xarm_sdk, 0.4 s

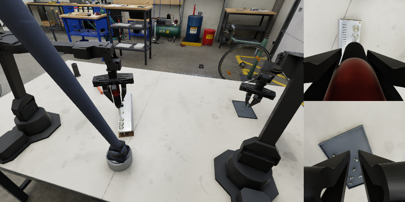R 430 -540 72, 5 6 -100, 24 97 7, 11. L 150 56 190, 0 -2 -100, -39 92 -2, 34. Camera -310 -211 571, 77 20 -60, 26 -97 1
right.set_servo_cartesian([430.3, -540.3, 72.0, 175.9, 2.2, 165.7])
right.set_gripper_position(143)
left.set_servo_cartesian([150.3, 56.5, 190.3, -178.7, -0.3, -156.8])
left.set_gripper_position(444)

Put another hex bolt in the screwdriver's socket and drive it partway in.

right.set_servo_cartesian([444.0, -582.3, 40.8, 179.4, 1.8, 168.7])
left.set_servo_cartesian([150.3, 56.5, 190.2, -178.7, -0.3, -156.8])
left.set_gripper_position(303)
